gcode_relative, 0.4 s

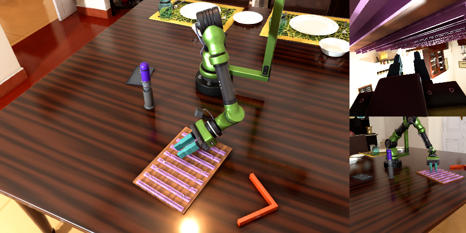R 459 32 45, 59 -65 -47, 74 67 0, 26. Camera 1064 321 819, -66 -33 -68, -41 91 -4

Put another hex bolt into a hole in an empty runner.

G91 G1 X-22.6 Y-84.1 Z2.4 A6.4 B5.0 C-30.9 S26.4
